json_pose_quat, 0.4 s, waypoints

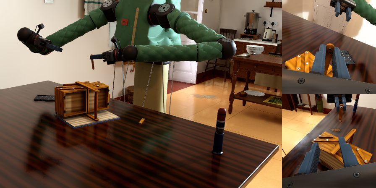R 740 -29 342, -40 86 -30, 86 47 20, 38. L 690 191 325, 41 -90 -17, -91 -41 -3, 14. Camera 1954 1449 631, -78 -57 -27, -60 80 5
{"right": {"position": [0.740, -0.029, 0.342], "rotation": [0.462, -0.358, -0.723, -0.367], "gripper": 0.038}, "left": {"position": [0.690, 0.191, 0.325], "rotation": [0.341, 0.638, -0.421, 0.547], "gripper": 0.014}}

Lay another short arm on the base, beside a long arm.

{"right": {"position": [0.750, 0.040, 0.342], "rotation": [0.592, -0.380, -0.600, -0.381], "gripper": 0.036}, "left": {"position": [0.721, 0.121, 0.361], "rotation": [0.378, 0.597, -0.383, 0.595], "gripper": 0.000}}
